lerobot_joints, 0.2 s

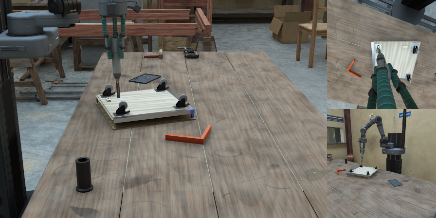R joints -2 44 8 125 -18 49 69, 430 -205 258, 3 -11 -99, -87 49 -8, 33. Torso joints 787. Base. Camera 585 -1926 649, 1 94 -33, 100 -1 -1
{"j1.pos": -2.3, "j2.pos": 43.7, "j3.pos": 8.2, "j4.pos": 124.5, "j5.pos": -18.5, "j6.pos": 48.6, "j7.pos": 68.8, "grip.pos": 26, "t1.pos": 786.8, "forward.pos": 0.0, "left.pos": 0.0, "turn_left.pos": 0.0}

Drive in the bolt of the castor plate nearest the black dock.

{"j1.pos": 3.6, "j2.pos": 42.0, "j3.pos": 11.6, "j4.pos": 118.9, "j5.pos": -17.1, "j6.pos": 54.4, "j7.pos": 61.3, "grip.pos": 15, "t1.pos": 786.8, "forward.pos": 0.0, "left.pos": -0.1, "turn_left.pos": 0.0}
